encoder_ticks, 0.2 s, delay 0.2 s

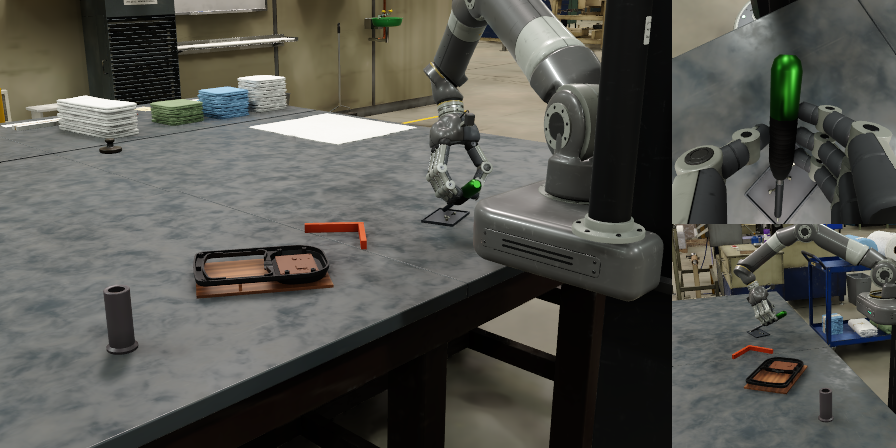R joints 26 55 -10 71 -24 101 -127, 526 -290 85, -41 25 -88, 51 86 1, 24, tips 0 -26 175, 30 22 178, 0 21 178, -30 21 178. Torso joints 704. Base. Camera -533 1065 542, 70 -64 -30, -68 -73 -1
2343,2672,1934,2854,1773,3195,604,24,0,-26,175,30,22,178,0,21,178,-30,21,178,704,0,0,2048

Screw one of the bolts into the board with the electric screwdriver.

2343,2678,1935,2841,1768,3206,600,9,0,-4,167,30,10,174,0,9,174,-30,10,175,704,0,0,2048
